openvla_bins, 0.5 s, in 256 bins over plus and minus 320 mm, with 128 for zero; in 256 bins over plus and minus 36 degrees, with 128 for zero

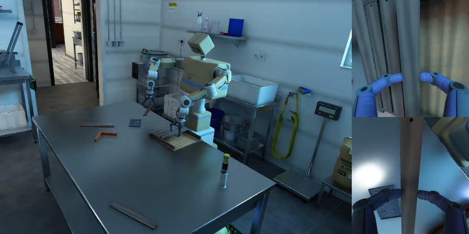R -233 -70 2278, -7 93 37, 99 12 -11, 25, tips 0 -22 131, 0 19 130. L -14 129 1998, -28 74 62, 60 63 -49, 26, tips 0 22 129, 0 -20 130. Base. Camera 894, 7 -93 -37

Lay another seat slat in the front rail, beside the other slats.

128 128 128 128 128 128 20 128 128 128 128 128 128 127 130 128 125 126 132 22 128 128 128 128 128 128 128 128 128
